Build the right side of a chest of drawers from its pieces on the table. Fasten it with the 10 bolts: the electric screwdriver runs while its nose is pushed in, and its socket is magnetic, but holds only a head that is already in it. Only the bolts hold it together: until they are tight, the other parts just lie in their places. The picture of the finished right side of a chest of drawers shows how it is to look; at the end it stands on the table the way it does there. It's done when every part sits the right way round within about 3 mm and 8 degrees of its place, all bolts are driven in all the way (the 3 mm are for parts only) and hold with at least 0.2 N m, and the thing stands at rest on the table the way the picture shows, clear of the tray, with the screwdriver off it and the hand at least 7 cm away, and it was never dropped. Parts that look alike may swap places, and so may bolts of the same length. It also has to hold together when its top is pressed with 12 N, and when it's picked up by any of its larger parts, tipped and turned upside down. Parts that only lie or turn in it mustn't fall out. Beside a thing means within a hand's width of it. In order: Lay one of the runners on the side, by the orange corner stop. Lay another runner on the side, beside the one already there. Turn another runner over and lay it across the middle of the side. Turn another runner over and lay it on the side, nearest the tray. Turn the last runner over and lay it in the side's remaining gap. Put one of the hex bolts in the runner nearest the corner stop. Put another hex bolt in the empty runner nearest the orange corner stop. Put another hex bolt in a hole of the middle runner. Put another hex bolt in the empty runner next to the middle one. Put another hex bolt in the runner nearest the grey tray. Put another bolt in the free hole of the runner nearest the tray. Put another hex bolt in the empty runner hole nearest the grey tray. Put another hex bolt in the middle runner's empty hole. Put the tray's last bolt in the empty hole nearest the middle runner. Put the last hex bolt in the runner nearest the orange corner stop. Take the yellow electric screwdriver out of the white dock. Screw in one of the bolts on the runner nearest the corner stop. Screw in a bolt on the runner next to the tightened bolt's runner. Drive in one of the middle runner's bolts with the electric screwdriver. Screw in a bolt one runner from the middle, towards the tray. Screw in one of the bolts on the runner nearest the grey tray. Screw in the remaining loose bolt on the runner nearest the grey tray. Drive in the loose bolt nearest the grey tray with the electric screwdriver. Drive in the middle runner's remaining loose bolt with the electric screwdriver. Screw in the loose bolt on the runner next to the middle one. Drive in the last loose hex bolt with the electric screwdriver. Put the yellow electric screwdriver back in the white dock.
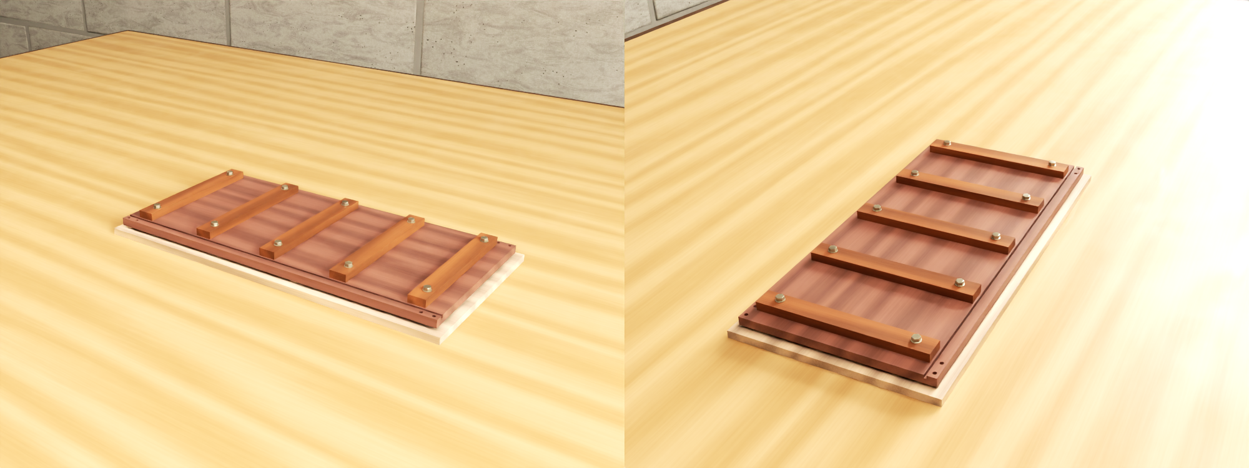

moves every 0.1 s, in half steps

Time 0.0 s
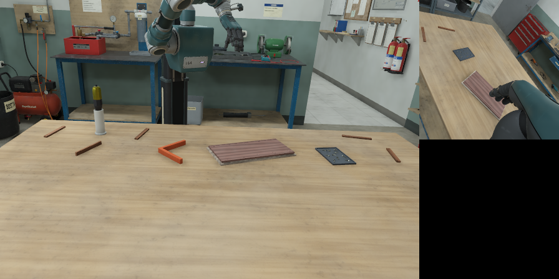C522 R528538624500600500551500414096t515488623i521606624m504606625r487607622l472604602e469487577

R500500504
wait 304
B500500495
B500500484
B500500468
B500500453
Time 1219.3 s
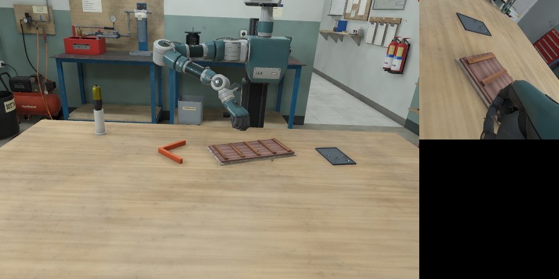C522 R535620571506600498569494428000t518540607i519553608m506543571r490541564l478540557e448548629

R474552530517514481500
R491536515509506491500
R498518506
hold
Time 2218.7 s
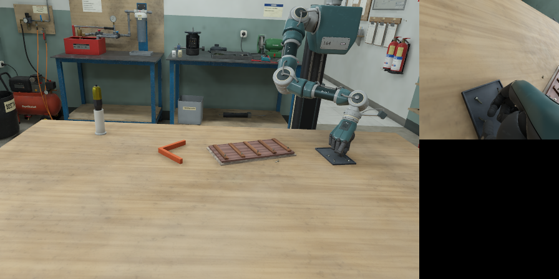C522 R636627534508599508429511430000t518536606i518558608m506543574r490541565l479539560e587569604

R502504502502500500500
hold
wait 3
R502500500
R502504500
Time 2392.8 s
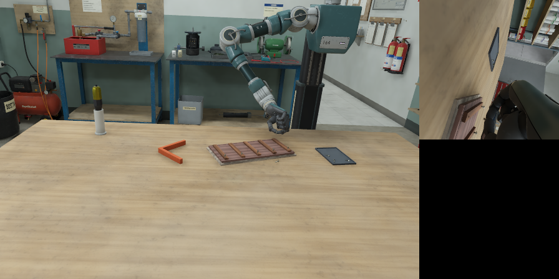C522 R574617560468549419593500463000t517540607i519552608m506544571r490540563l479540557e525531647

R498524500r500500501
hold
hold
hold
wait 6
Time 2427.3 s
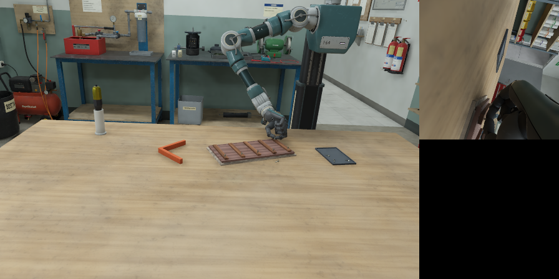C522 R573622560468546417593500464000t517540606i519552608m506544571r490540564l479540557e527536647

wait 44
R502496502
hold
hold
R502500502
hold
hold
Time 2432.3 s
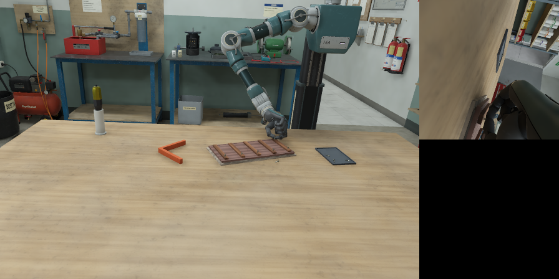C522 R573622560468546417593500464000t517540606i519552608m506544571r490540564l479540557e527536647

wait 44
R502496502
R502498502
R502500502
hold
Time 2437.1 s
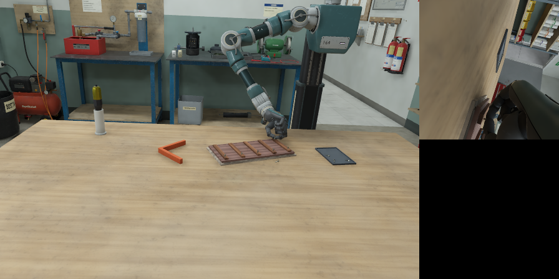C522 R573622560468546417593500464000t517540606i519552608m506544571r490540564l479540557e527536647

hold
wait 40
R502496502
hold
R502498502
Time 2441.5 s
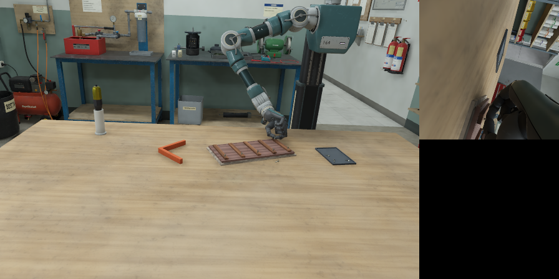C522 R573622560468546417593500464000t517540606i519552608m506544571r490540564l479540557e527536647

hold
hold
R502500502
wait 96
R502496500
hold
R502498502
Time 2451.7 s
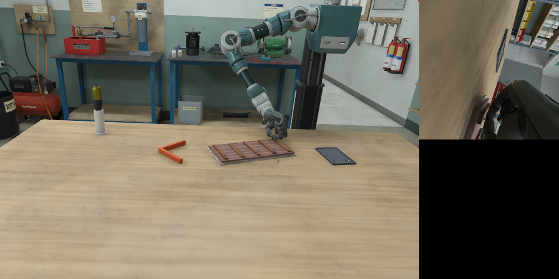C522 R573622560468546417593500464000t517540606i519552608m506544571r490540564l479540557e527536647

hold
hold
hold
hold
hold
hold
hold
hold
hold
hold
hold
hold
hold
hold
hold
hold
hold
hold
hold
hold
hold
hold
hold
hold
hold
hold
hold
hold
hold
hold
hold
hold
hold
hold
hold
hold
hold
hold
hold
hold
hold
hold
hold
hold
hold
hold
hold
hold
R502500502
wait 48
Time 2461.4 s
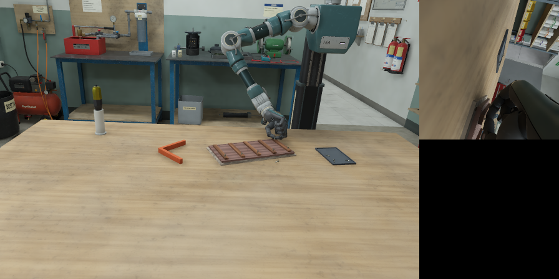C522 R573622560468546417593500464000t517540606i519552608m506544571r490540564l479540557e527536647

Rt501500500i500499500
Rt500499500i500501500
Rt500498500i500502500
Rt500497500i500503500
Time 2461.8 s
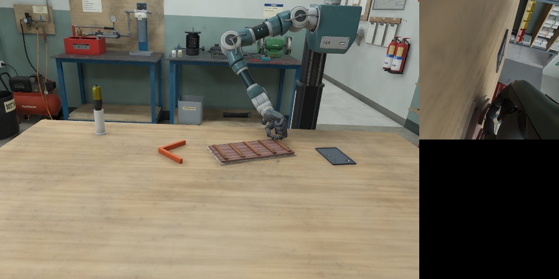C522 R573622560468546417593500464000t517538606i519554608m506544571r490540564l479540558e527536647

Rt500496500i499506500m500500501r500500501l500500501
Rt500498500m500500502
Rt500499500l500500502
Rm500500502r500500501
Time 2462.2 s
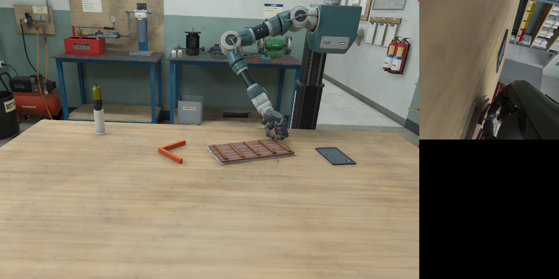C522 R573622560468546417593500464000t517536606i518559608m506544573r490540565l479540559e527536647

R502496502
R504494502
R502488502
R502486500
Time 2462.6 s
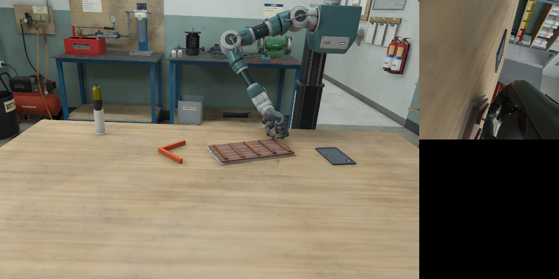C522 R573621560468546417593500464001t517536606i518559608m506544574r490540566l479540560e527536647

R502484502l500499500
R502486502
R502490502
hold
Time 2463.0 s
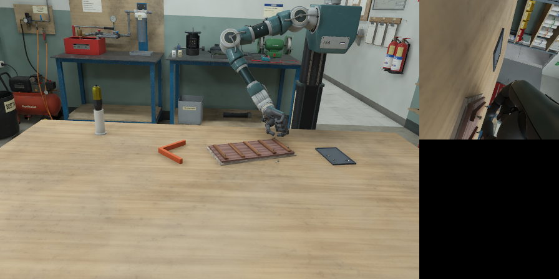C522 R573619560468546417593500464001t517536606i518559608m506544574r490540566l479539560e526534647

hold
R502498502
hold
hold
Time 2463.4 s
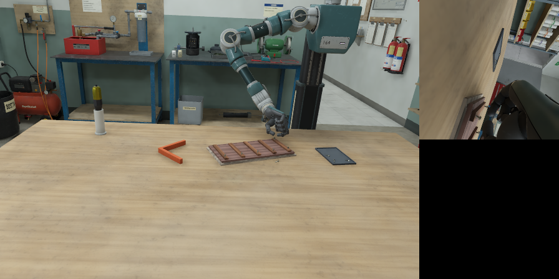C522 R573619560468546417593500464001t517536606i518559608m506544574r490540566l479539560e526534647

hold
hold
hold
hold
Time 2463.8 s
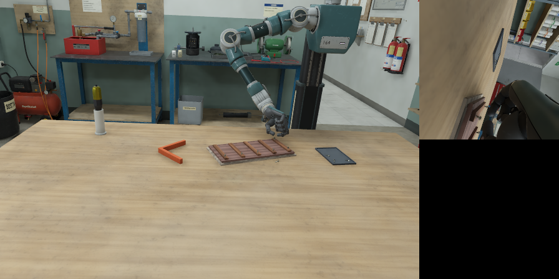C522 R573619560468546417593500464001t517536606i518559608m506544574r490540566l479539560e526534647

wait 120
R502494502
R502480502
R502462502
R502444500
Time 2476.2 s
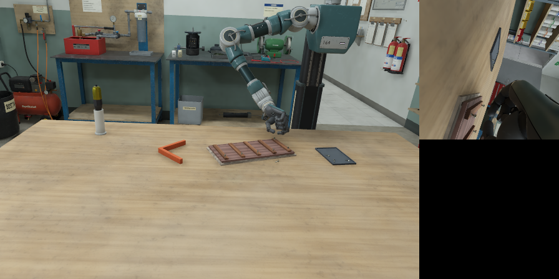C522 R573617560468547417593500464001t517536606i518559608m506544574r490540566l479539560e525531648

R504436500
R504444500
R502460502
R502480500
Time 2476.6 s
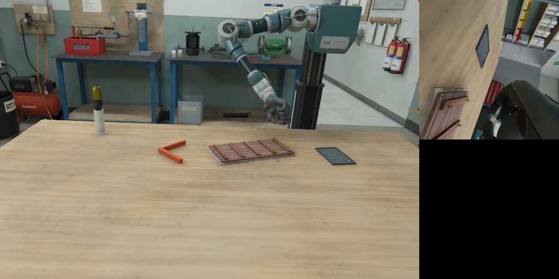C522 R573605560468547417593500464001t517536606i518559608m506544574r490540566l479539560e523524650

hold
hold
R502498502
hold
B500502500
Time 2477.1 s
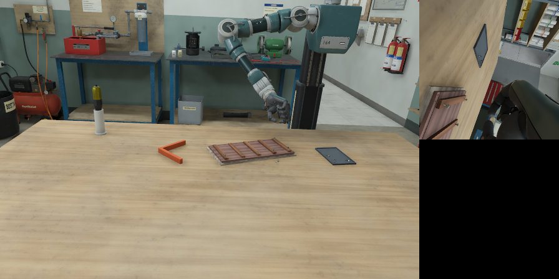C522 R573604560468546417593500464001t517536606i518559608m506544574r490540566l479539560e523524650

B500510500
B500526500
B501542499
B501553499
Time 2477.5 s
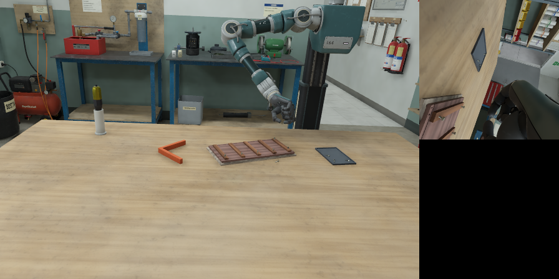C522 R580604560468547417593499464001t517536606i518559608m506544574r490540566l479539560e532524650

B501555499
B501548500
B501534500
B500516500
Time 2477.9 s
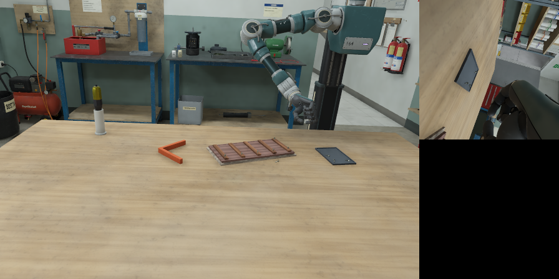C522 R602604559468546417593500464001t517536606i518559608m506544574r490540566l479539560e551524650

hold
hold
hold
hold
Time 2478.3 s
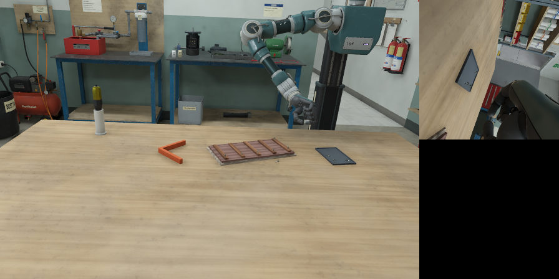C522 R600604560468547417593499464001t517536606i518559608m506544574r490540566l479539560e552524650

hold
hold
hold
hold
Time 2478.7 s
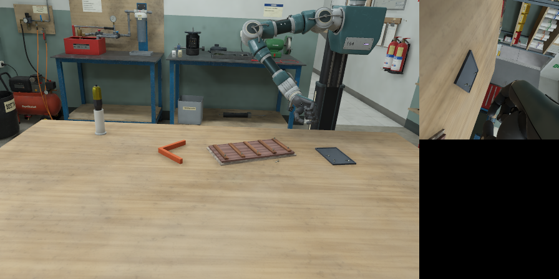C522 R602604559468546417593500464001t517536606i518559608m506544574r490540566l479539560e552524650

hold
hold
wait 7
R504488498502504500500
R508472493504514498500
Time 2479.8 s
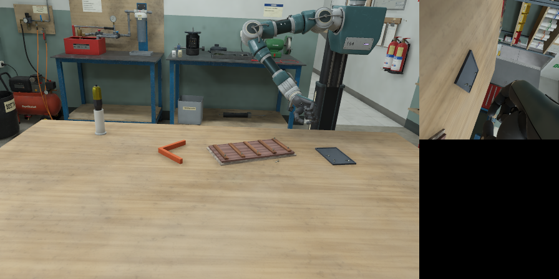C522 R601604559467547418593500463001t517536606i518559608m506544574r490540566l479539560e552523650

R513462487510526493500
R519466481515540489500
R520476475519548487500
R522488472521554485500
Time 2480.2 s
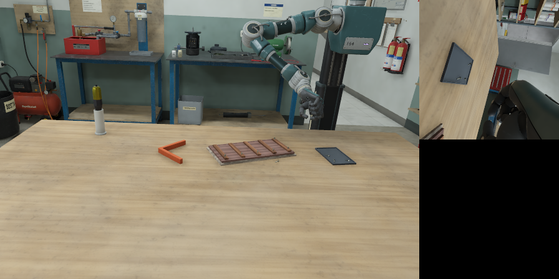C522 R604598556452556432581498441001t517536606i518559608m506544574r490540566l479539560e553526647

R522496472519556483500
R522500472517556481500
R518502473515556479500i500499500
R518504471512556477500e538548441
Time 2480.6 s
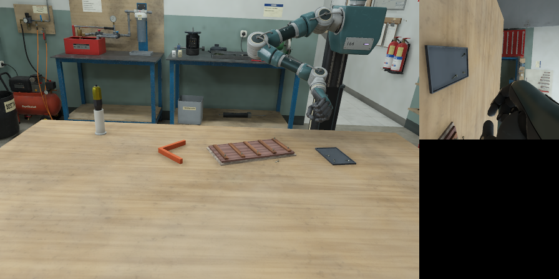C522 R607598551440570461553498415001t517536606i518559608m506544574r490540566l479539560e559537636

R516508471510556475500
R516508471506556476500
R514510473504556476500
R514510473500556474500
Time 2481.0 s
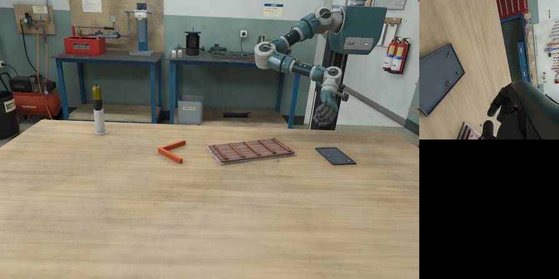C522 R610601546444582489516498401000t517536606i518558608m506544574r490540566l479539560e568546626

R514512473498556474500
R514512475496556474500
R516514475494556476500
R514514475492556476500e544530471
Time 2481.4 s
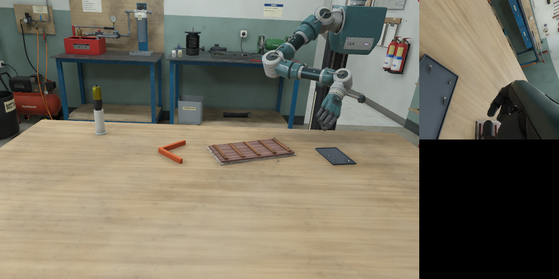C522 R613604541460591507476496403000t517536606i518558608m506544574r490540566l479539560e577555619

R512518477488556477500
R510518477487556479500
R513522479485556481500
R515522479483556481500
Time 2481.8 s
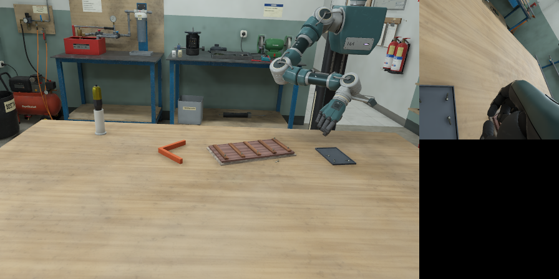C522 R616608536479597511440496420000t517536606i518558608m506544574r490540566l479539560e587561615

R515524481481556483500
R513526481479554485500e547524487
R513528481477554488500
R515530481475556490500
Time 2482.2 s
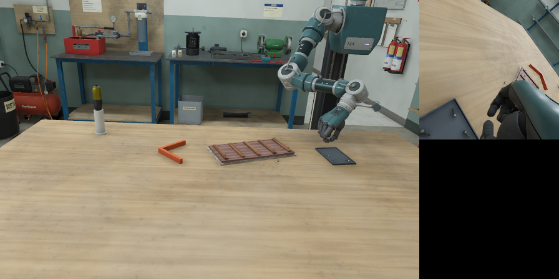C522 R619614532493600502414495449000t517536606i518558608m506544574r490540566l479539560e596566613

R517534481475556492500
R517538483476554496500
R515540485478546497500
R513538489484534499500
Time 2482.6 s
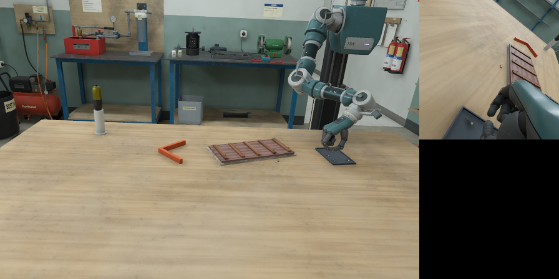C522 R622621527496599488401494485000t517536606i518558608m506544574r490540566l479539560e609571610

R508528493490520499500
R504514498496510500500
hold
hold
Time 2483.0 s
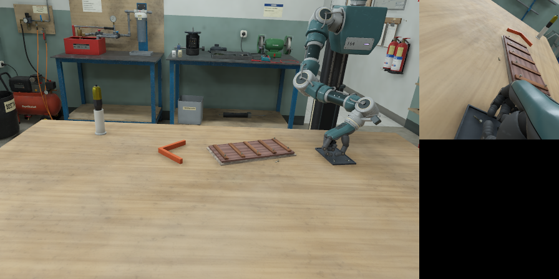C522 R623625526495599485400494495000t517536606i518558608m506544574r490540566l479539560e613572609

hold
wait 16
R502498500502504502500
R504500498504510506500
R506500496507512508500
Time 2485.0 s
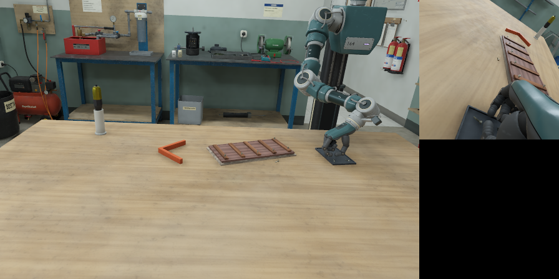C522 R623625526493599486400492497000t517536606i518558608m506544574r490540566l479539560e615571608

R506500496507514508500
R504500496507514508500
R504502498509514507500
R504500498509514507500
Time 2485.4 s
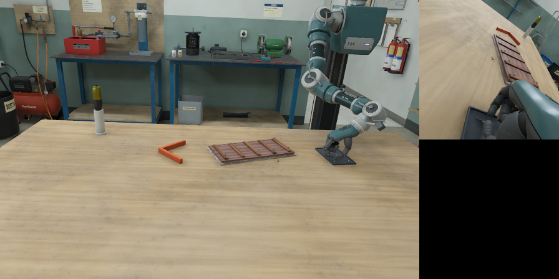C522 R623626525487599492401487506000t517536606i518558608m506544574r490540566l479539560e622569603

R504498498507514508500
R502498498507514508500
R504500496507512508500
R504500496507514508500
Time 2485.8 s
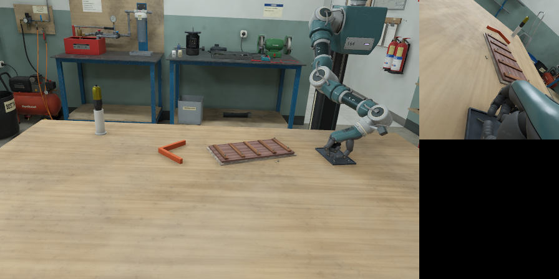C522 R623626524481598499403482515000t517536606i518558608m506544574r490540566l479539560e629565597

R504502498506512506500
R502504498506510504500
R502508500504506504500
hold
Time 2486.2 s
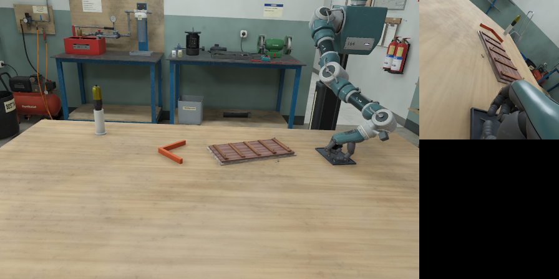C522 R623628523478598504405478521000t517536606i518558608m506544574r490540566l479539560e636559592

hold
R500498504
hold
hold
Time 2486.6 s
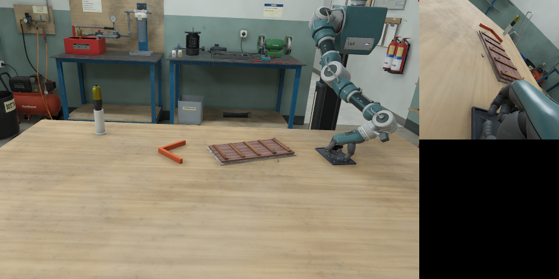C522 R623628523478597505405477521000t517536606i518558608m506544574r490540566l479539560e637559592

R500500502
R500502502
R502504502
R502504504
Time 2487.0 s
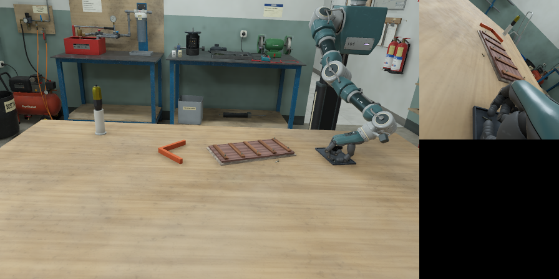C522 R623629523478597505405477521000t517536606i518558608m506544574r490540566l479539560e638558591

R502504504
R500498504
hold
hold
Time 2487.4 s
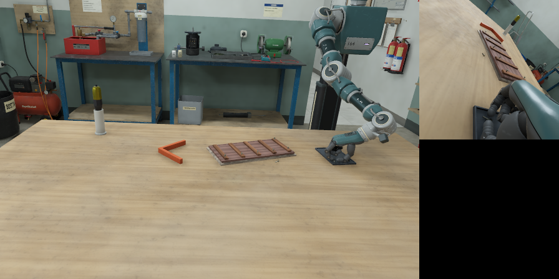C522 R623629523478597505405477521000t517536606i518558608m506544574r490540566l479539560e638558591

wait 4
R504498504
R508498503
R512498501
R512498501
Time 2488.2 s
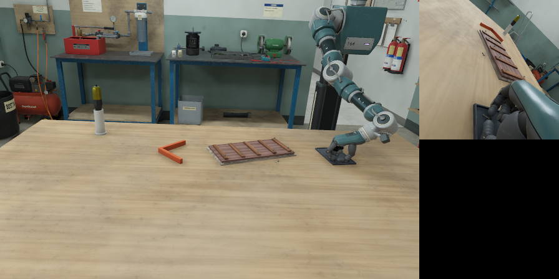C522 R625629523478597505405477521000t517536606i518558608m506544574r490540566l479539560e639558591

R512496501
R510492501
R508488501
R504484504496500498500e478506503
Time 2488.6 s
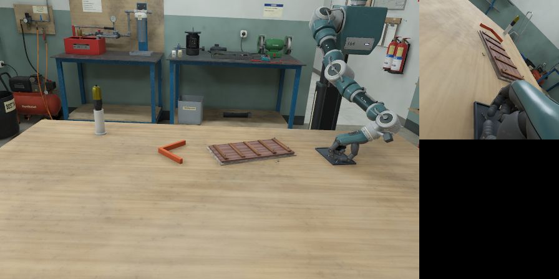C522 R627628523478597504405477521000t517536606i518558608m506544574r490540566l479539560e640557591

R501484508494500494500
R499486510489500493500
R499490510489500493500
R501492510487500493500
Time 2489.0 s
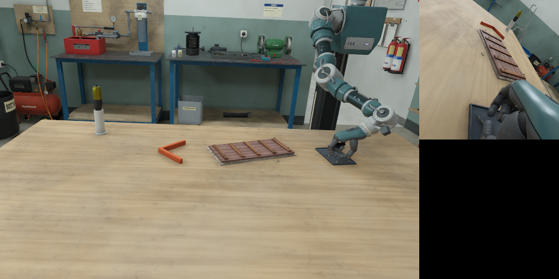C522 R626625524482598498404483522000t517536606i518558608m506544574r490540566l479539560e632562595

R501494510487500493500
R501494510487500493500
R499494508487498493500
R501494508489498493500
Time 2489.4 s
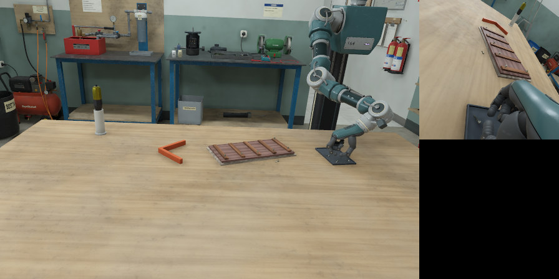C522 R626624525488599489403490523000t517536606i518558608m506544574r490540566l479539560e625566600

R500494506491500493500
R502494504
hold
hold
hold
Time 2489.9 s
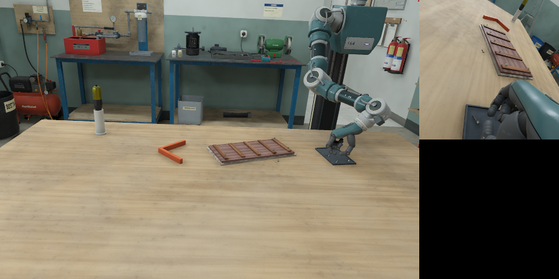C522 R626624525490599486403494523000t517536606i518558608m506544574r490540566l479539560e623568602

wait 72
R502484502
R502462502
R502434500
R504414500498500500500
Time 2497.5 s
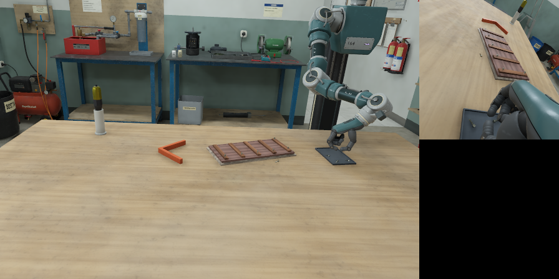C522 R626617525490599486403494523000t517536606i518558608m506544574r490540566l479539560e621567602

R508418495498498500500e530512506
R502442502e570532521
R501468508e563528520
R497482508500502502500
